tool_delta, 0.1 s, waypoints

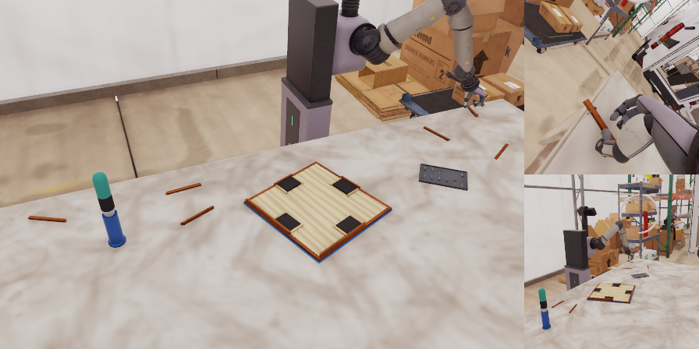R 826 902 1595, -1 100 0, 97 1 25, 10, tips 15 24 90, 15 55 91, 5 37 62, -8 34 55. Base. Camera 914, 0 61 79, 100 0 0

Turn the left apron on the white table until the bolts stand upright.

R515503498500500422501t500500500i500500500m500500500r500500499 B500500500
